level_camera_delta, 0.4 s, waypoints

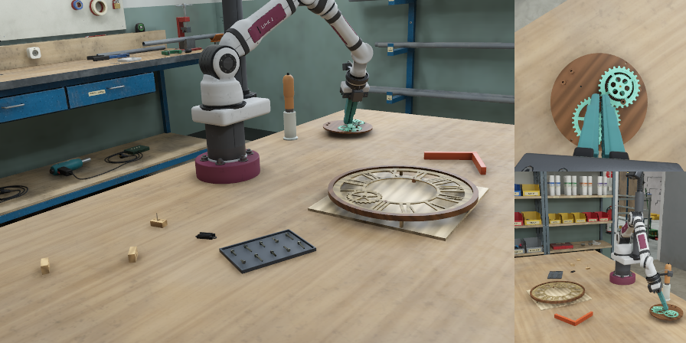R 275 384 1645, -10 91 41, 99 4 15, 3. Camera 428, -2 31 95, 100 6 0

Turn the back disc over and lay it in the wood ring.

R501477442500448500497
